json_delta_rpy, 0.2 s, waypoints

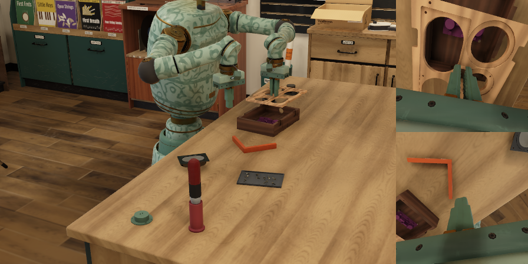R 437 -400 179, 1 0 -100, -50 -86 0, 0. L 476 -41 119, 0 0 -100, -99 12 0, 7. Base. Camera 1279 -2142 855, -45 81 -38, 88 48 -3

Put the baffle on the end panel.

{"right": {"position": {"x": 0.4, "y": 0.5, "z": -0.6}, "rotation": {"roll": 0.0, "pitch": 0.1, "yaw": 0.0}}, "left": {"position": {"x": 0.5, "y": 0.0, "z": -0.1}, "rotation": {"roll": 0.1, "pitch": 0.0, "yaw": -0.6}, "grip": 0.00}, "base": {"forward": -0.7, "left": -71.4, "turn_left": 0.0}}
